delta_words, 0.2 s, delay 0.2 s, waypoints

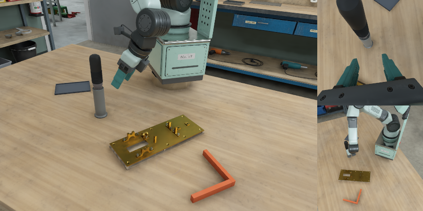R -109 343 701, -45 87 19, 38 0 93, 56. Camera 506, 2 53 85, 100 -4 0

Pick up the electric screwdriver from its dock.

R left 33 down 5 away 11 tipaway 7 ccw 8 tipleft 22
